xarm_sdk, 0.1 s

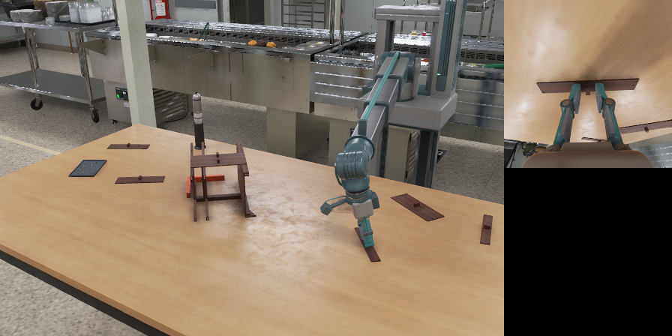R 983 245 21, -14 18 -97, -80 -60 1, 26. Base. Camera 2146 646 763, -76 -51 -40, -54 84 -3
arm.set_servo_cartesian([982.7, 244.6, 21.0, 179.6, 13.3, -53.3])
arm.set_gripper_position(226)
base.move(0.0, 0.0, 0.0)

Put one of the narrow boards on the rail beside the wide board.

arm.set_servo_cartesian([981.4, 246.3, 22.1, 179.7, 0.9, -53.3])
